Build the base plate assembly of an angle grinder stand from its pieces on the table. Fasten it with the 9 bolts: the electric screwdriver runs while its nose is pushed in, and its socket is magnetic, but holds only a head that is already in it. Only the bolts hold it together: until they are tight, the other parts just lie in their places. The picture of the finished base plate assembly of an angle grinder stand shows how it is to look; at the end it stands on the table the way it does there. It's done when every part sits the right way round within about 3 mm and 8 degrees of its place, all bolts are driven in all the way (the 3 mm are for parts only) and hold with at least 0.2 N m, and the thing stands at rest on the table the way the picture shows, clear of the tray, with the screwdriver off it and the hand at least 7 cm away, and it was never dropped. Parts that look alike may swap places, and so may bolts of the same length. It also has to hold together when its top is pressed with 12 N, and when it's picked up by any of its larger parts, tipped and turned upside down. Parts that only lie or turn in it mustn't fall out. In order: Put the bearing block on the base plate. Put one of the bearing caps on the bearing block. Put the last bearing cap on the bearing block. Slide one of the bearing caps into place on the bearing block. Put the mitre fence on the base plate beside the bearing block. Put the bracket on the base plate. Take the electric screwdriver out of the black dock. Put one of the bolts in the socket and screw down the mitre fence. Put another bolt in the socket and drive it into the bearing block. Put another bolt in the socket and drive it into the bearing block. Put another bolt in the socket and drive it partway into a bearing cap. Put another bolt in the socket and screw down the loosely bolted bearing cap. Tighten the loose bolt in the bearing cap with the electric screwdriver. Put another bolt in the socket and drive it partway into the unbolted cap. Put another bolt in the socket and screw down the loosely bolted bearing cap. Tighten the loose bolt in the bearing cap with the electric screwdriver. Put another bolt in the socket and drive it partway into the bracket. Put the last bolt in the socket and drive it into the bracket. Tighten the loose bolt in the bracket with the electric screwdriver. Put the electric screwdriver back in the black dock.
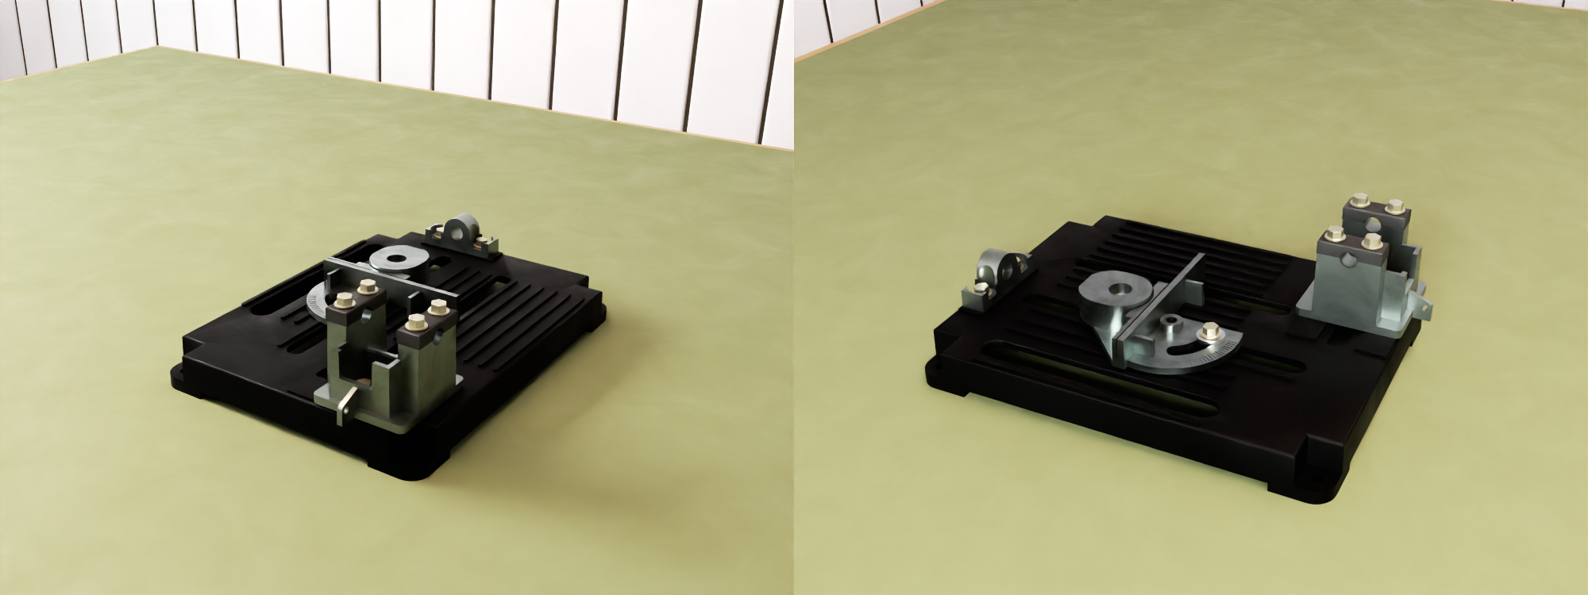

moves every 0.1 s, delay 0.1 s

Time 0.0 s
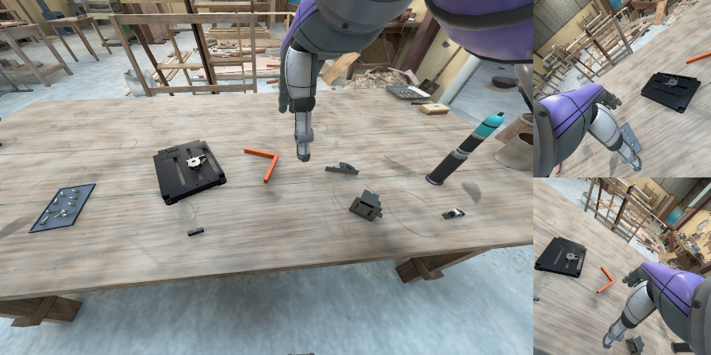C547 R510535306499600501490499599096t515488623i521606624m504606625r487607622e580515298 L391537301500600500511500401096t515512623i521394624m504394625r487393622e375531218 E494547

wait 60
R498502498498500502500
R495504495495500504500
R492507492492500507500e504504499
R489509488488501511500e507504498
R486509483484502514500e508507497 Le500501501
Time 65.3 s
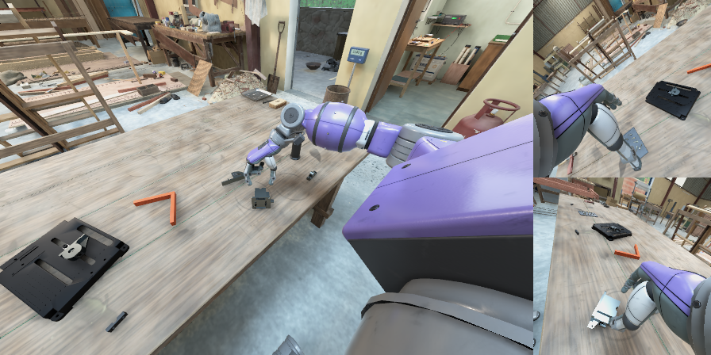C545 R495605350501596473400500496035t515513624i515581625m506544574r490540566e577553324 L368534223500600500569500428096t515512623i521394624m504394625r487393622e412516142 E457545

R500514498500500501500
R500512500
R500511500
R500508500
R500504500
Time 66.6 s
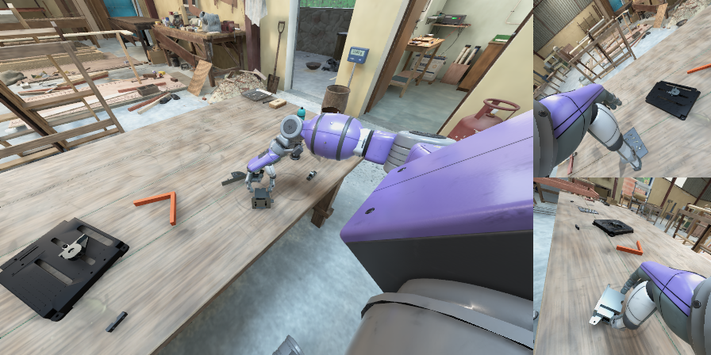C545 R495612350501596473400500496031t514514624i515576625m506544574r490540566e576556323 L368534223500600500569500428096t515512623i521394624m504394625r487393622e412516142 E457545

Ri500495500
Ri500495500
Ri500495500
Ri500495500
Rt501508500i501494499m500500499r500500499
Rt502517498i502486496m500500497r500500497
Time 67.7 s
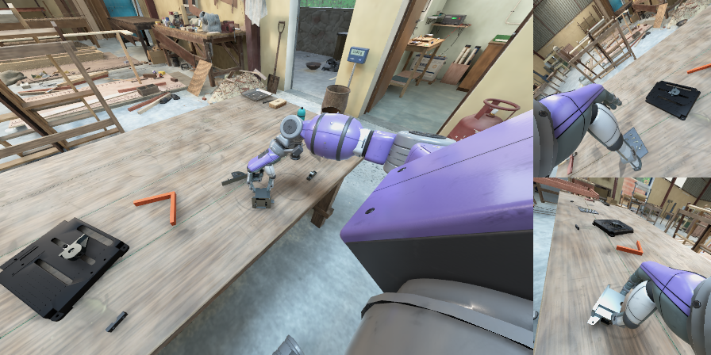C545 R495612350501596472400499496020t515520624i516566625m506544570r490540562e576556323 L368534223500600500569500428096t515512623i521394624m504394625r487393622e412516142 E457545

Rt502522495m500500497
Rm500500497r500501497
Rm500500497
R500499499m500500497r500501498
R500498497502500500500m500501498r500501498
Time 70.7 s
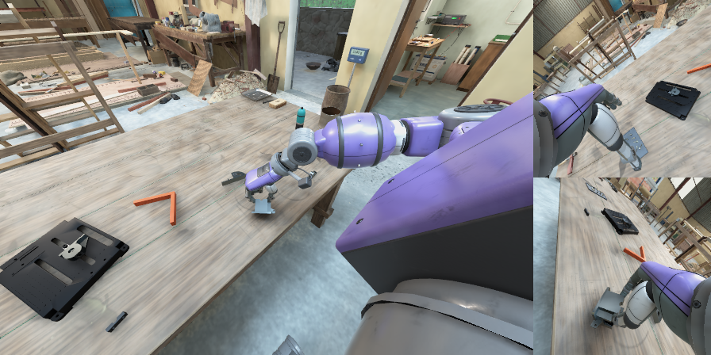C545 R495609335500600508400500496020t513520624i515565625m506545563r490543556e589541319 L368534223500600500569500428096t515512623i521394624m504394625r487393622e412516142 E457545

R500503493504499500500
R500504494
R501505494502500501500
R501505494
R501506495
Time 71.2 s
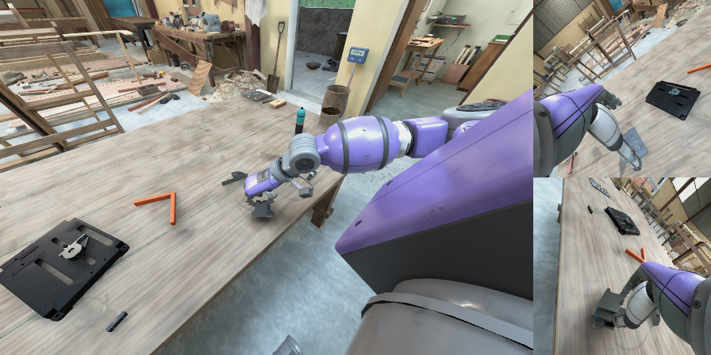C545 R495609332499599515400500495020t513520624i515565625m506545563r490543556e589540319 L368534223500600500569500428096t515512623i521394624m504394625r487393622e412516142 E457545

R501506495500500500500t504522495
R501507495
R502507496
R502507496
R502508497
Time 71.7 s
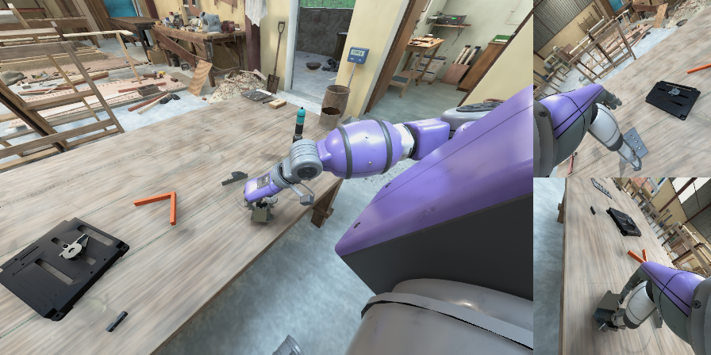C545 R495611329499599516400500495020t514520624i515566625m506545563r490543556e590541319 L368534223500600500569500428096t515512623i521394624m504394625r487393622e412516142 E457545

R501508497
R500506497t502517495i503485494
R500504496i501493498
R500499500t501509498
Rt501510497i501491497
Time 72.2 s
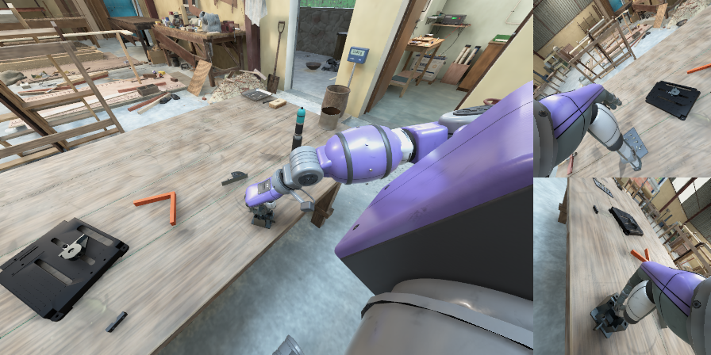C545 R495614327499599515400500495000t516538621i518548620m506545562r490543556e590542318 L368534222500600500569500428096t515512623i521394624m504394625r487393622e412516142 E457545

Rt501512496i502490496
Rt501513496i502489496
Ri502488495
Rt501514495i500487494
Ri501487494
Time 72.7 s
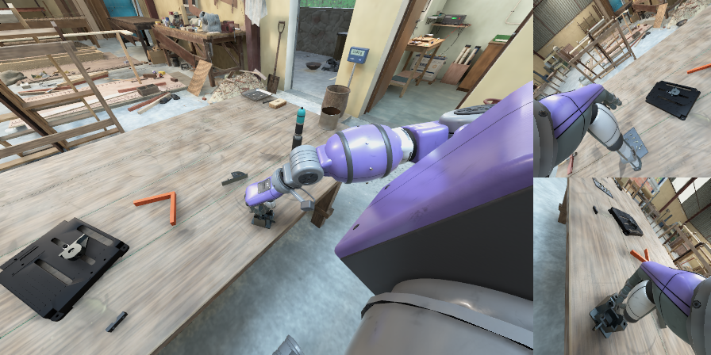C545 R495613328499599515400500495000t516538622i519547622m506545562r490543556e590541319 L368534223500600500569500428096t515512623i521394624m504394625r487393622e412516142 E457545

Rt501507498i500495498m500499503r500499502
Rt500492501i497514502m500498507r500499505
Rt500482502i497526503m500498508r500497509
Rt500482502i497526503m500500508
Ri498520501r500499505
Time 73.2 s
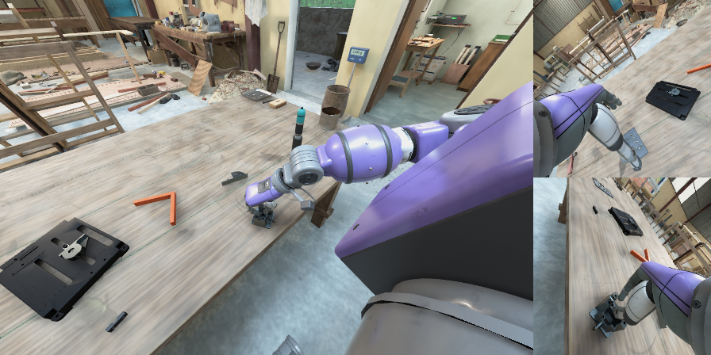C545 R495613328499599515400500495012t515526624i516564625m506543570r490541563e590541319 L368534223500600500569500428096t515512623i521394624m504394625r487393622e412516142 E457545

Rm500501503
Rt500498500i500501500
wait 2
Rt500497500i500502500
Rt500494500i500505500
Rt500495500
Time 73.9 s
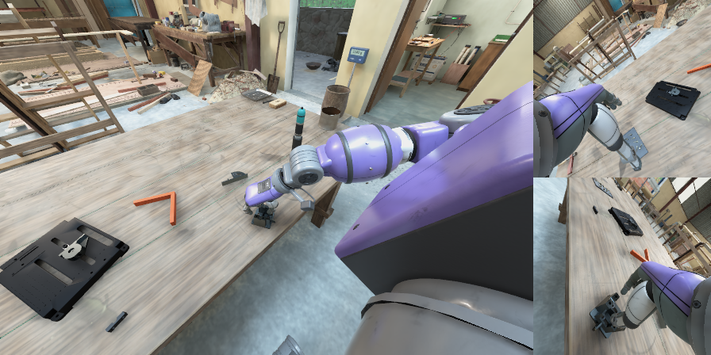C545 R495613328499599515400500495027t515518624i515577626m506544574r490540566e590541319 L368534223500600500569500428096t515512623i521394624m504394625r487393622e412516142 E457545

hold
hold
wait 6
R500493500
R501485500
R501480500
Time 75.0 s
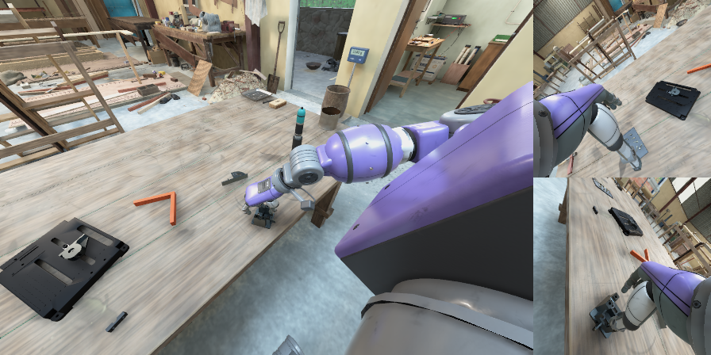C545 R495612328499599515400500495034t515513624i515581625m506544574r490540566e590541319 L368534223500600500569500428096t515512623i521394624m504394625r487393622e412516142 E457545

R500480500
R499480500
R499483500
R499489500
hold
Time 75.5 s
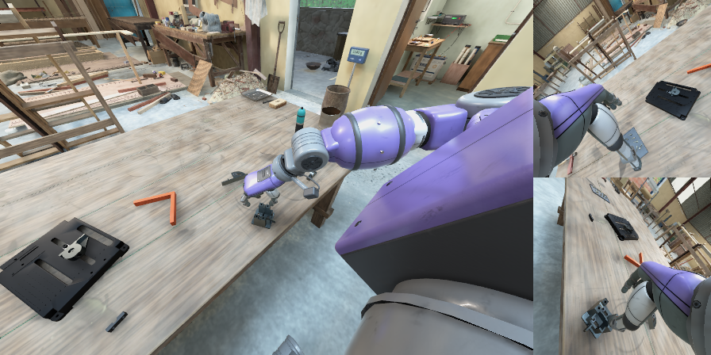C545 R495602328499599516400500495034t515513624i515581625m506544574r490540566e591534318 L368534223500600500569500428096t515512623i521394624m504394625r487393622e412516142 E457545

hold
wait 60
Rt500496501i501504501m499500506
Rt500489501i504513501m499503523
Rt500481500i505519500m499525543
Rt500480498i506516499m500551543
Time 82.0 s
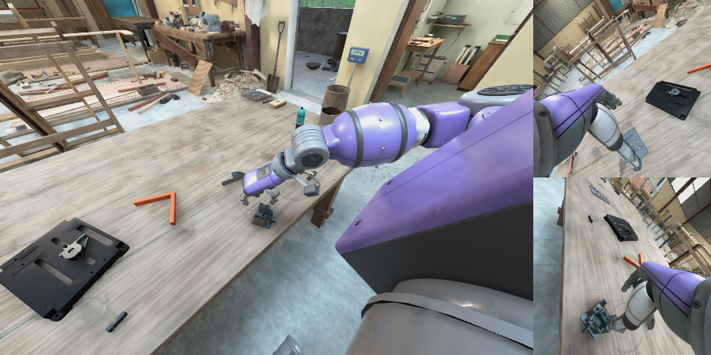C545 R495601328499599515400500495042t515508625i516587627m506543584r490540566e591534318 L368534223500600500569500428096t515512623i521394624m504394625r487393622e412516142 E457545

Ri505511497m501557524
Rm502534505
Ri502504499m501516499
hold
hold
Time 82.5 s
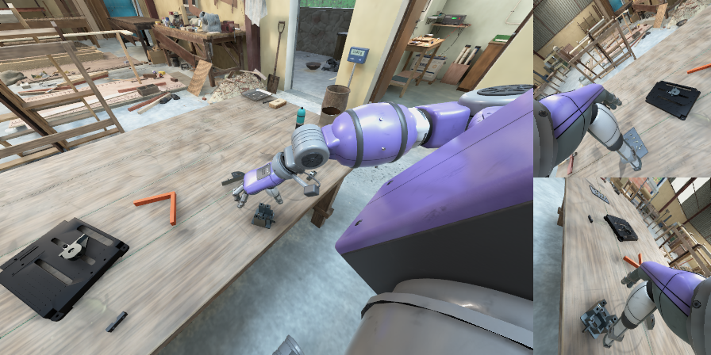C545 R495601328499599515400500495096t515489623i523602625m506603625r490540566e591534318 L368534223500600500569500428096t515512623i521394624m504394625r487393622e412516142 E457545

Rt500506501i500498500m500496500
Rt500509501i500491501m500490500
Ri500489500m500488500
Rt500506500i500492499m500495500
Rt500505500i500499499m500495500
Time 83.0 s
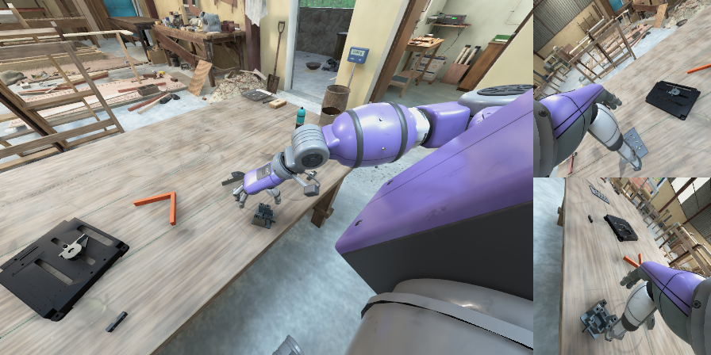C545 R495601328499599515400500495084t515497624i523595626m506597625r490540566e591534318 L368534223500600500569500428096t515512623i521394624m504394625r487393622e412516142 E457545

Rt500505501i500500501m500497500
Rt500514501i500494501m500492500r500500498
Rt501522500i500488500m500489499r500500497
Rt501519499r500500497
Rt500489499i500506499m500505500r500500502
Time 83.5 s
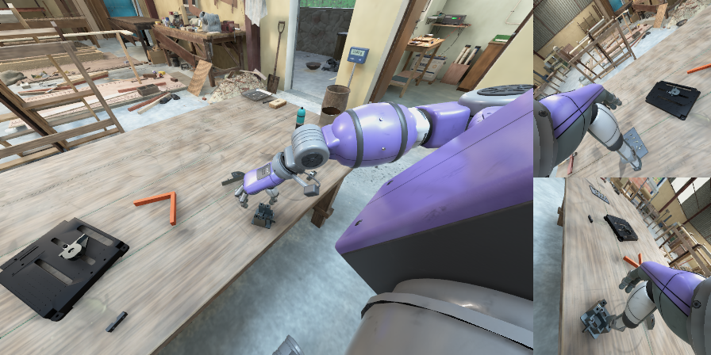C545 R495601328499599515400500495052t516517625i523584626m506584625r490540564e591534318 L368534223500600500569500428096t515512623i521394624m504394625r487393622e412516142 E457545

Rm500509501
hold
hold
hold
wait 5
R501500501
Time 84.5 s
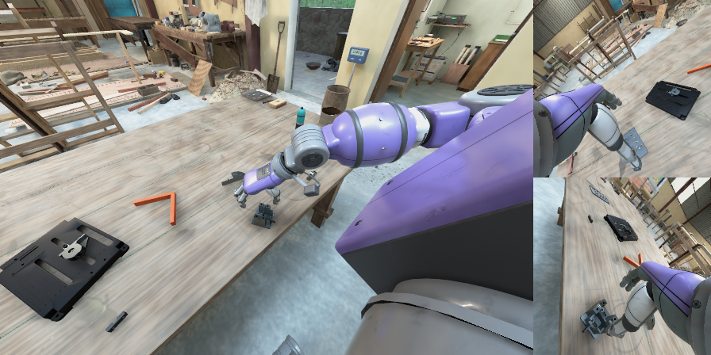C545 R495601328499599515400500495075t515502624i523592625m506592626r490540566e591534318 L368534223500600500569500428096t515512623i521394624m504394625r487393622e412516142 E457545

R502499503501497498500
R504497506502493496500
R506496508503489494500
R508496510504486492500
R508497509503481492500
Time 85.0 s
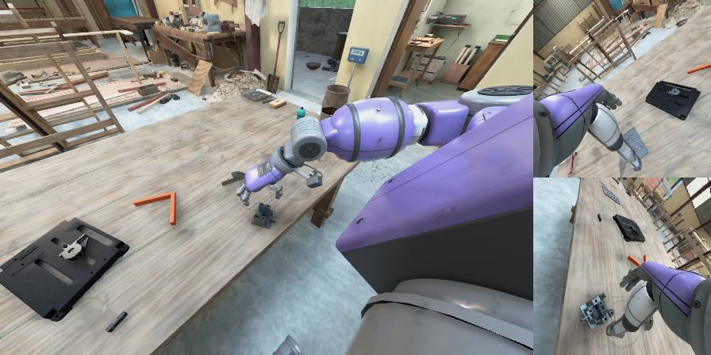C545 R497600331504598519402507483075t515502624i523592625m506592626r490540566e591534319 L368534223500600500569500428096t515512623i521394624m504394625r487393622e412516142 E457545

R508497508502477493500
R507500505501474494500
R505503503500474496500
R502506501499474499500
R500508499498473501500
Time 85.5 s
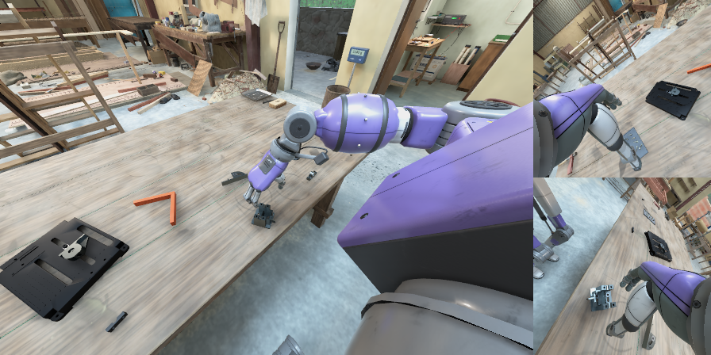C545 R501600334504597523420517443075t515502624i523592625m506592626r490540566e587541321 L368534223500600500569500428096t515512623i521394624m504394625r487393622e412516142 E457545

R498510498497474504500
R497511497496474506500
R496511495496475507500
R495511495496478508500
R495510496497482508500
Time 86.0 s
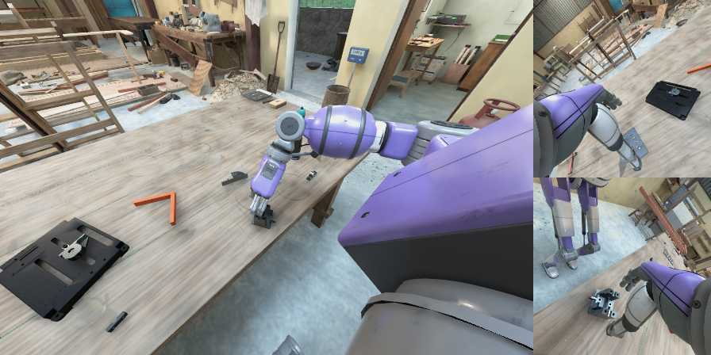C545 R499605332485598515454507411075t515502624i523592625m506592626r490540566e582550322 L368534223500600500569500428096t515512623i521394624m504394625r487393622e412516142 E457545

R496510496498486506500
R498513497499492504500
R499514498499496502500
R499509499
hold
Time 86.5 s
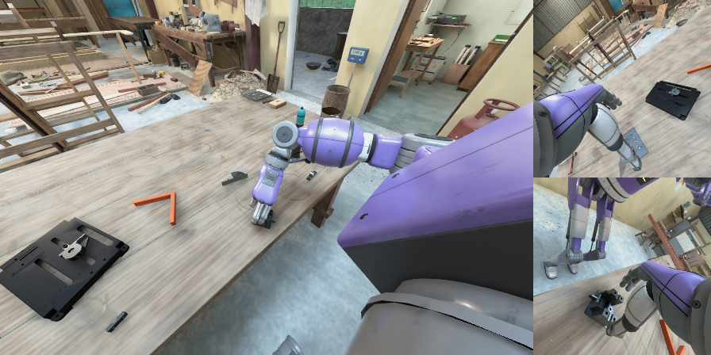C545 R497611330475597507471500404075t515502624i523592625m506592626r490540566e579557322 L368534223500600500569500428096t515512623i521394624m504394625r487393622e412516142 E457545

R500500500
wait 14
R500501500
R500504500
R500508500500500499500
R500512500
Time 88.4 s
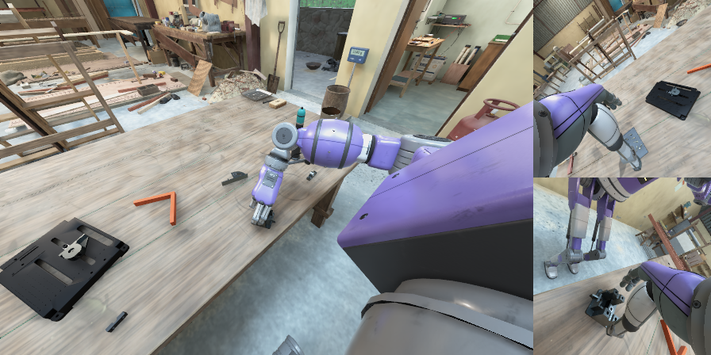C545 R497612330475597508471500404075t515502624i523592625m506592626r490540566e578557322 L368534223500600500569500428096t515512623i521394624m504394625r487393622e412516142 E457545

R501513500
R501512500
R500511500
R499508500e498501501
hold
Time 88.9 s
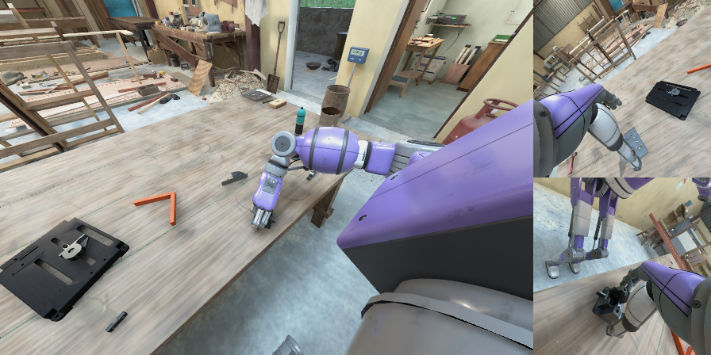C545 R497619330476597507471500404075t515502624i523592625m506592626r490540566e577560321 L368534223500600500569500428096t515512623i521394624m504394625r487393622e412516142 E457545

R501500501500500500500
hold
R500500500
Rt500503500i500497500m500498500
Rt500506500i500494500m500495500
Ri500494500
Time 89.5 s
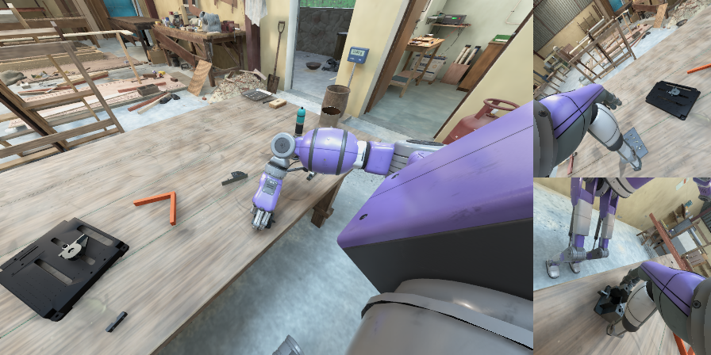C545 R497619330476597507471500404072t515503624i523590625m506591626r490540566e577560321 L368534222500600500569500428096t515512623i521394624m504394625r487393622e412516142 E457545

Rt500505500i500494500m500495500
Rt500505500i500495500m500495500
Rt500505500i500495500m500495500
Rt500505500i500495500m500495500
Rt500499500i501500500m500495500
